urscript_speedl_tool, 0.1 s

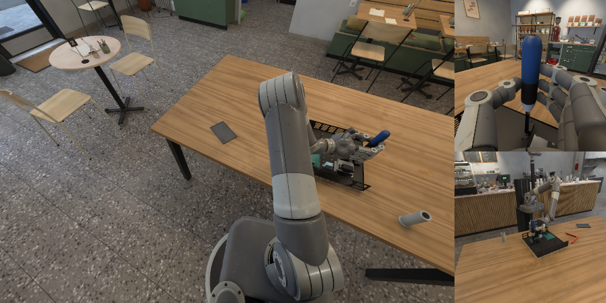R 622 607 447, 100 -1 3, 3 0 -100, 26, tips 0 -26 175, 30 23 178, 0 23 178, -30 23 178. Base. Head 12 56. Camera 788, 0 83 56, 100 0 0

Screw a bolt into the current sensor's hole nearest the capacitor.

speedl(in_tool([0.012, 0.005, -0.002, 0.00, 0.00, 0.00]), a=5)
rq_move(236)
set_thumb([0.000, 0.000, 0.000])
set_index([0.000, 0.000, 0.000])
set_middle([0.000, 0.000, 0.000])
set_ring([0.000, 0.000, 0.000])
set_base([0.000, 0.000, 0.00])
set_head([0.00, 0.00])
